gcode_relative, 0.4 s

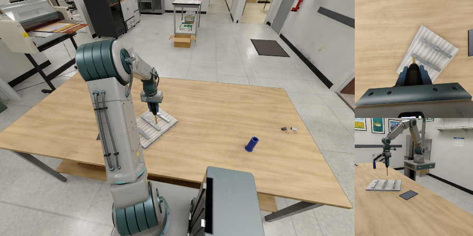R 177 -502 212, -1 1 -100, 100 5 -1, 29. Base. Head -80 47. Camera -62 71 785, 12 -67 -73, -98 -17 0

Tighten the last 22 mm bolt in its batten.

G91 G1 X91.9 Y-2.9 Z-13.2 A0.0 B-0.1 C-5.8 S19.5
